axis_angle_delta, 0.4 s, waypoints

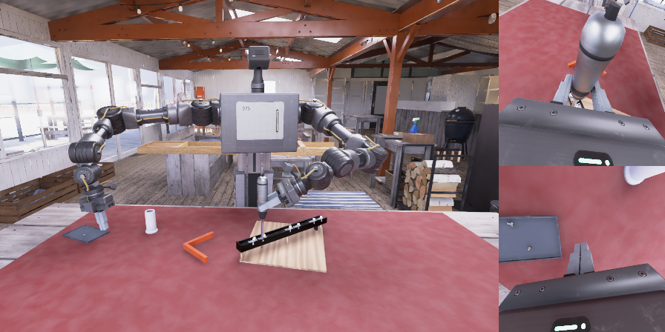R 353 -629 58, 4 15 -99, 28 95 16, 0. L 514 -50 181, -8 -88 -48, -100 9 0, 35. Base. Camera 1359 -188 527, -96 11 -24, 11 99 0

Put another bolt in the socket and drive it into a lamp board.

right position: -2.2 -6.1 -0.1; rotation: -0.13 0.16 -0.98 30.5; gripper: 1.1
left position: 0.0 0.0 0.1; rotation: -1.00 0.06 -0.08 0.1; gripper: 0.0
base: 0.0 0.0 0.0
